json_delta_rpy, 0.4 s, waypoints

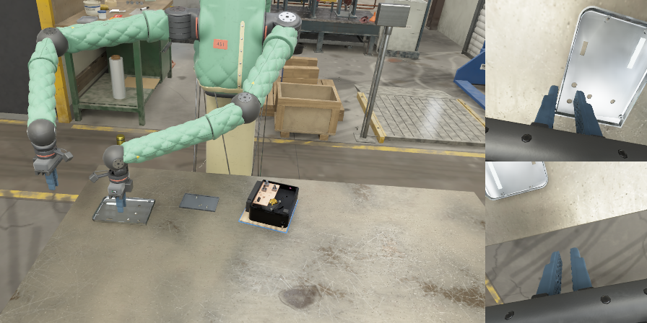R 826 -576 171, 0 0 -100, 100 0 0, 14. L 808 -346 82, -1 -1 -100, -100 -1 1, 24. Base. Camera 2036 102 1041, -86 -1 -51, -4 100 5

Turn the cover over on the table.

{"right": {"position": {"x": 0.0, "y": 0.2, "z": 0.1}}, "left": {"position": {"x": 2.7, "y": 0.8, "z": -4.6}, "rotation": {"roll": 0.0, "pitch": -0.4, "yaw": -1.0}}}
